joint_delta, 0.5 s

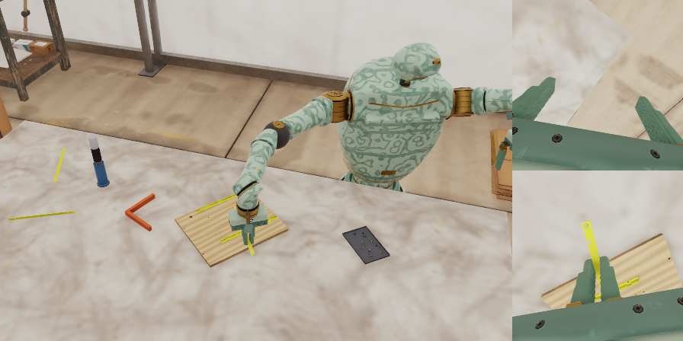R joints 115 54 -106 38 -114 108 -62, 598 -586 103, 0 0 -100, 20 -98 0, 8. L joints 140 50 -97 99 163 -133 100, 506 266 285, 1 1 -100, 0 100 1, 110. Torso joints 174. Base. Camera 1703 -638 1240, -79 5 -61, 7 100 0

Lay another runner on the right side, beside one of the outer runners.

R498499500495501499496497 L502498500502501501504500 B492480453
